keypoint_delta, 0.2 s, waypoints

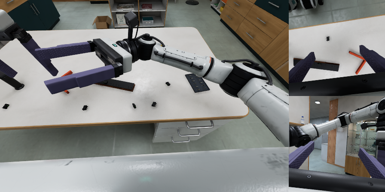R -198 155 176, -78 -21 -59, -62 9 78, 128. L -375 258 271, 0 100 0, -100 0 -5, 128. Base. Camera 527, 0 83 56, 100 0 0

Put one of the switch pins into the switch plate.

R506538476586651490524546404 L500499500500501500500501500
